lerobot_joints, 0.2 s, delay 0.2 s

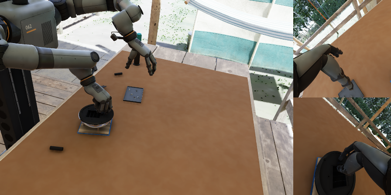R joints 83 68 -89 119 -129 72 -89, 504 -138 840, 0 -4 -100, 98 -21 1, 7, tips 16 30 124, 25 64 124, 6 45 65, -13 42 58. L joints 89 55 -72 93 -112 74 -119, 604 43 991, 0 0 -100, -100 0 0, 96, tips 17 13 122, 29 -106 123, 6 -107 125, -18 -107 121. Torso joints 576. Base. Camera 869 -894 1478, -19 81 -55, 95 29 10
{"right_j1.pos": 83.3, "right_j2.pos": 67.8, "right_j3.pos": -89.3, "right_j4.pos": 119.3, "right_j5.pos": -128.8, "right_j6.pos": 71.8, "right_j7.pos": -88.7, "right_grip.pos": 8, "right_thumb_x.pos": 16.2, "right_thumb_y.pos": 30.2, "right_thumb_z.pos": 123.8, "right_index_x.pos": 25.0, "right_index_y.pos": 63.5, "right_index_z.pos": 124.3, "right_middle_x.pos": 5.6, "right_middle_y.pos": 44.8, "right_middle_z.pos": 64.9, "right_ring_x.pos": -13.5, "right_ring_y.pos": 42.2, "right_ring_z.pos": 57.7, "left_j1.pos": 89.5, "left_j2.pos": 54.5, "left_j3.pos": -71.6, "left_j4.pos": 93.3, "left_j5.pos": -111.7, "left_j6.pos": 74.3, "left_j7.pos": -118.7, "left_grip.pos": 100, "left_thumb_x.pos": 16.8, "left_thumb_y.pos": 12.6, "left_thumb_z.pos": 122.0, "left_index_x.pos": 29.1, "left_index_y.pos": -106.0, "left_index_z.pos": 123.5, "left_middle_x.pos": 5.6, "left_middle_y.pos": -106.9, "left_middle_z.pos": 124.6, "left_ring_x.pos": -18.0, "left_ring_y.pos": -107.0, "left_ring_z.pos": 121.0, "t1.pos": 576.2, "forward.pos": 0.0, "left.pos": 0.0, "turn_left.pos": 0.0}

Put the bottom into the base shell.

{"right_j1.pos": 83.7, "right_j2.pos": 68.2, "right_j3.pos": -89.0, "right_j4.pos": 119.5, "right_j5.pos": -128.2, "right_j6.pos": 72.1, "right_j7.pos": -89.1, "right_grip.pos": 14, "right_thumb_x.pos": 16.2, "right_thumb_y.pos": 26.7, "right_thumb_z.pos": 123.8, "right_index_x.pos": 25.5, "right_index_y.pos": 68.3, "right_index_z.pos": 125.2, "right_middle_x.pos": 5.6, "right_middle_y.pos": 43.3, "right_middle_z.pos": 74.3, "right_ring_x.pos": -13.3, "right_ring_y.pos": 40.4, "right_ring_z.pos": 66.2, "left_j1.pos": 89.5, "left_j2.pos": 54.5, "left_j3.pos": -71.6, "left_j4.pos": 93.3, "left_j5.pos": -111.7, "left_j6.pos": 74.3, "left_j7.pos": -118.7, "left_grip.pos": 100, "left_thumb_x.pos": 16.8, "left_thumb_y.pos": 12.6, "left_thumb_z.pos": 122.0, "left_index_x.pos": 29.1, "left_index_y.pos": -106.0, "left_index_z.pos": 123.5, "left_middle_x.pos": 5.6, "left_middle_y.pos": -106.9, "left_middle_z.pos": 124.6, "left_ring_x.pos": -18.0, "left_ring_y.pos": -107.0, "left_ring_z.pos": 121.0, "t1.pos": 576.3, "forward.pos": 0.0, "left.pos": 0.0, "turn_left.pos": 0.0}
